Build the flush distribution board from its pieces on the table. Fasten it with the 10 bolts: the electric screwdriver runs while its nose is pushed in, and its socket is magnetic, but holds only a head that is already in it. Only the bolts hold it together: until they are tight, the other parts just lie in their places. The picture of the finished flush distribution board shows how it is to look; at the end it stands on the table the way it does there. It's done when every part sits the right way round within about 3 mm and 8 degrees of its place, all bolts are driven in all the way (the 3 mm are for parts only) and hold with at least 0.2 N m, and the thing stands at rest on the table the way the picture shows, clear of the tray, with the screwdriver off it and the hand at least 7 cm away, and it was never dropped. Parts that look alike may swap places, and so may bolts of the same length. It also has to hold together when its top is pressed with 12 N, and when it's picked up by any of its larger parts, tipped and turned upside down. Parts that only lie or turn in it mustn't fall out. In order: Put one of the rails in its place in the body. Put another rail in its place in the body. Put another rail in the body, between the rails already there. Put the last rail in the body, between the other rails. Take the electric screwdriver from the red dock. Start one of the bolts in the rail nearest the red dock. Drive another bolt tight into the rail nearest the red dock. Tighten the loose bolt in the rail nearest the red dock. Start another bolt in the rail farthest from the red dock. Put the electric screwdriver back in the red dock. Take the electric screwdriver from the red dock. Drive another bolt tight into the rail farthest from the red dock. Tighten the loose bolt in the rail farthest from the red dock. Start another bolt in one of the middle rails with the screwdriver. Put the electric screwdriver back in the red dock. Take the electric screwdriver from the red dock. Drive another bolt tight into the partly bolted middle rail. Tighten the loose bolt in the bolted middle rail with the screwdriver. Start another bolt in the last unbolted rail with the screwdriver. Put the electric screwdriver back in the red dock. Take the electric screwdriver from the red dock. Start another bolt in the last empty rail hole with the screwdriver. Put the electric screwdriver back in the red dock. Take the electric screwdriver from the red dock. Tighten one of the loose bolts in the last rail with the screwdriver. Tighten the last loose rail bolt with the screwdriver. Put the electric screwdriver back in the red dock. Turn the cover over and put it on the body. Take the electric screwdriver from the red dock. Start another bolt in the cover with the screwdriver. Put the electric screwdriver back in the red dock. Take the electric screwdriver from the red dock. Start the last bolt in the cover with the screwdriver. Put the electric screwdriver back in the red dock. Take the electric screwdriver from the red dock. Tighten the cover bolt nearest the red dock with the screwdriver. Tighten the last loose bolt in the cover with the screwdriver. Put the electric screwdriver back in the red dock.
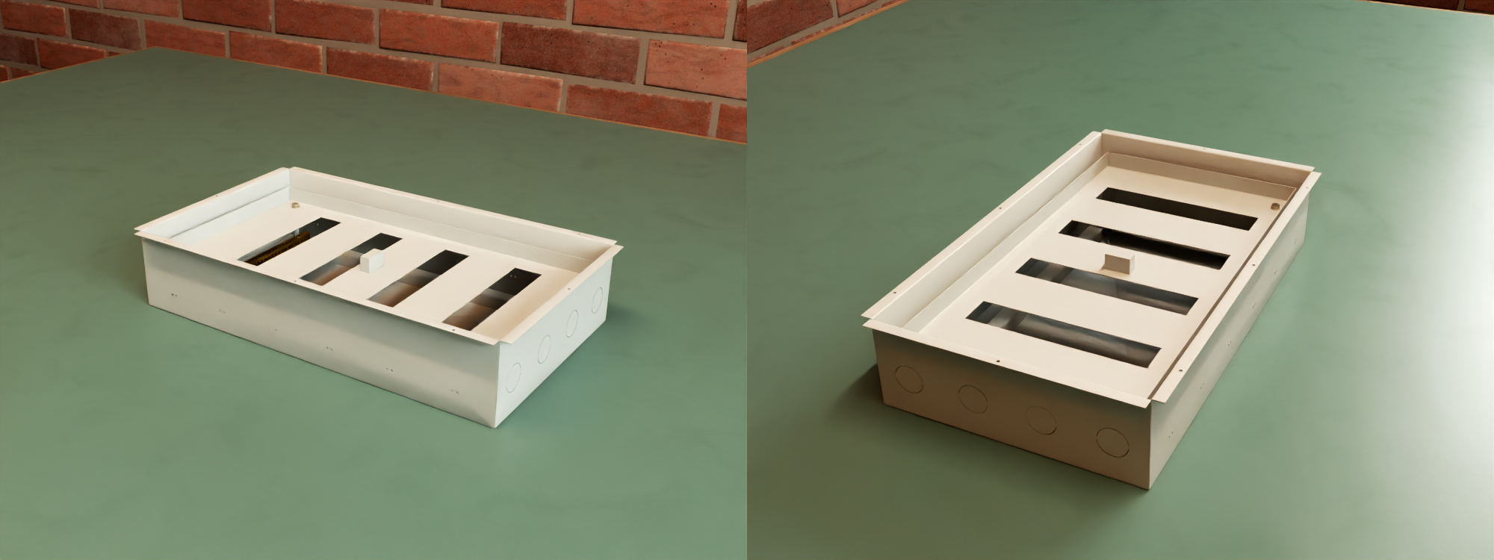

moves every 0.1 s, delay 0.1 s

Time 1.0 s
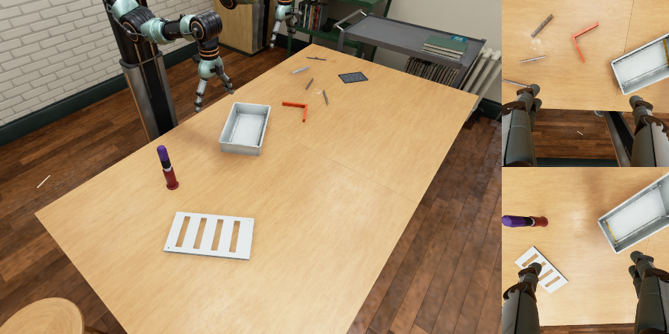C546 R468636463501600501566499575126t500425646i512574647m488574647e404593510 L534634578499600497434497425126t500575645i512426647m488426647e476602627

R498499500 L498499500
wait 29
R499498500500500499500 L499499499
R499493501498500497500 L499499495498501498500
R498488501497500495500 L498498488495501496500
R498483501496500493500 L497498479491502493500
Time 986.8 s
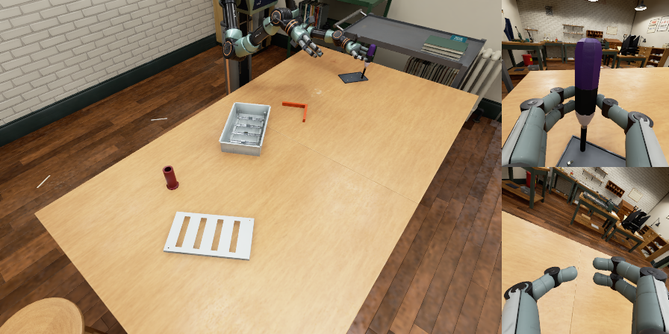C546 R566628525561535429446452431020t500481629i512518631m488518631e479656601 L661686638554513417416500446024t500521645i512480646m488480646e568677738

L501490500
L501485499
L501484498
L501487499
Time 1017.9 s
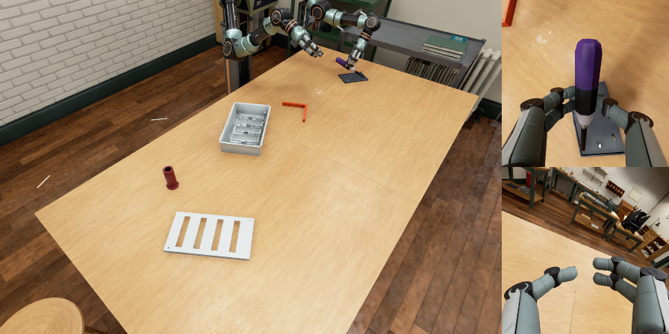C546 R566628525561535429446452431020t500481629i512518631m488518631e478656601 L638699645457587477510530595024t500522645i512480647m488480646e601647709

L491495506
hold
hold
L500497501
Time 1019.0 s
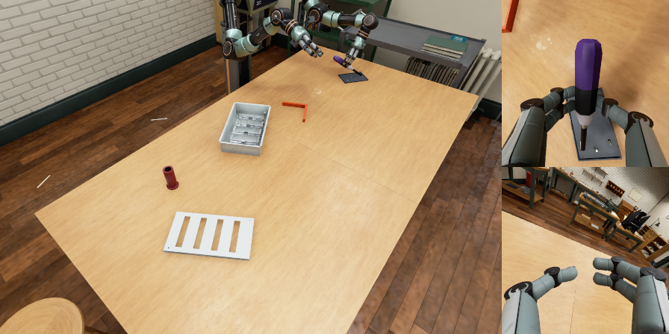C546 R566628525561535429446452431020t500481629i512518631m488518631e478656601 L635697647456587477510530595024t500522645i512480647m488480646e598651711

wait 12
L499498501
hold
hold
hold
hold
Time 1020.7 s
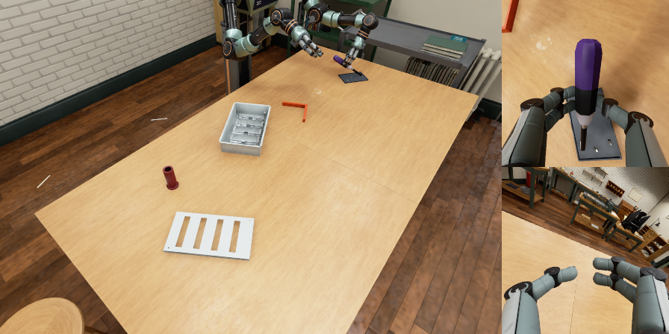C546 R566628525561535429446452431020t500481629i512518631m488518631e478656601 L635697647456587477510530595024t500522645i512480647m488480646e598651711

hold
hold
hold
hold
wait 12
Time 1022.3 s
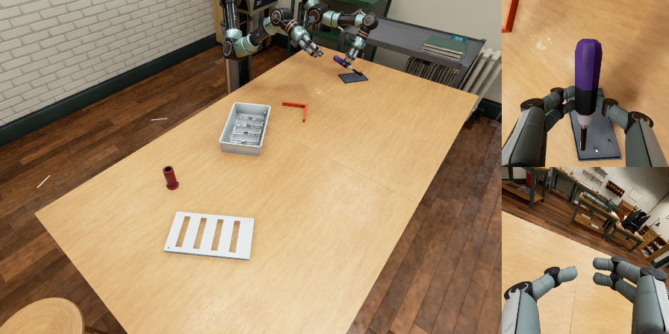C546 R566628525561535429446452431020t500481629i512518631m488518631e478656601 L635697647456587477510530595024t500522645i512480647m488480646e598651711

hold
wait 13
Lm500516495
hold
hold
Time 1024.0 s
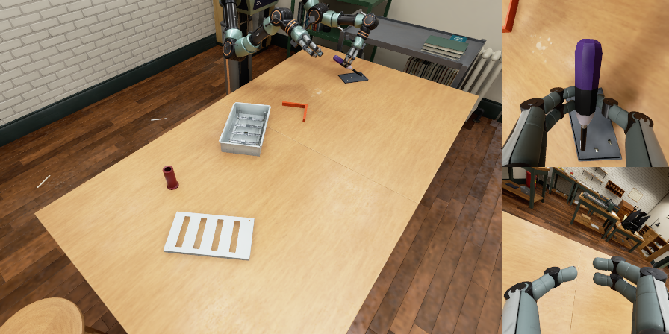C546 R566628525561535429446452431020t500481629i512518631m488518631e478656601 L635697647456587477510530595024t500522645i512480647m488480646e598651711

hold
Lm500516494
hold
hold
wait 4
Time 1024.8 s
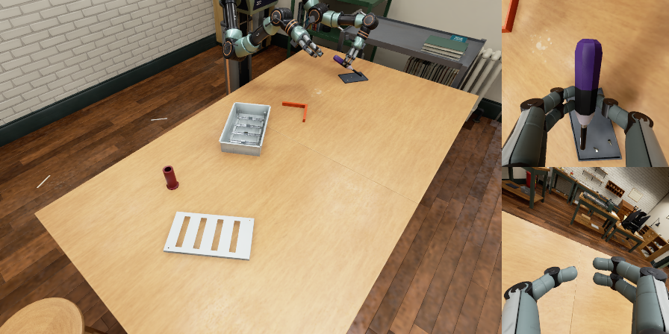C546 R566628525561535429446452431020t500481629i512518631m488518631e478656601 L635697647456587477510530595024t500522645i512480647m488480646e598651711

hold
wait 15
Lm500517494
hold
hold
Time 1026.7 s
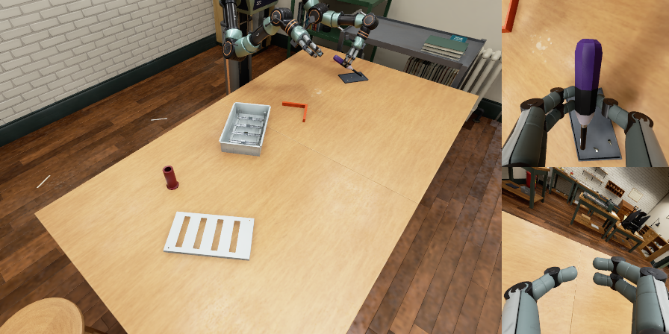C546 R566628525561535429446452431020t500481629i512518631m488518631e478656601 L635697647456587477510530595024t500522645i512480647m488480646e598651711

hold
hold
hold
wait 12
L501497502499501499500
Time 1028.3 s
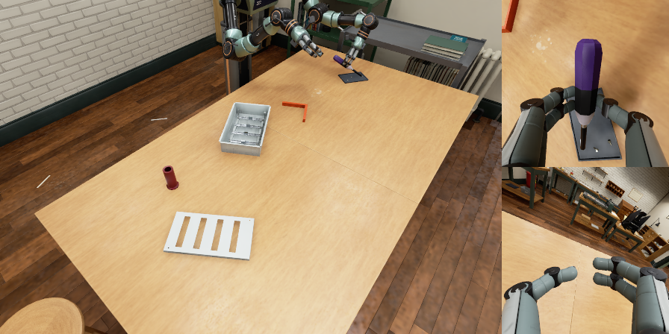C546 R566628525561535429446452431020t500481629i512518631m488518631e478656601 L635697647456587477510530595024t500522645i512480647m488480646e598651711

L502496502498502497500
L503493502496503495500
L503490502494503494500
L502489502494501494500
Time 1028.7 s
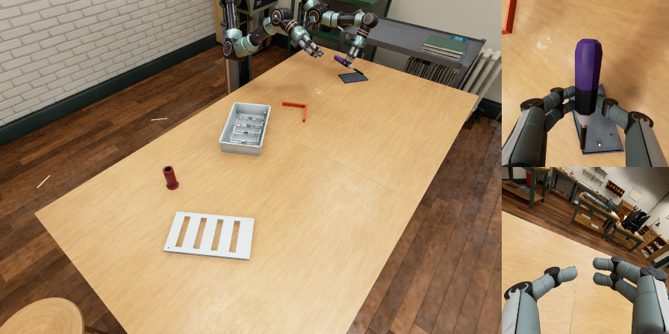C546 R566628525561535429446452431020t500481629i512518631m488518631e478656601 L637696647460588474515534593024t500522645i512480647m488480646e598652712

L498490501494499495500
L495492501495498497500
L494495501496497499500
L495497501
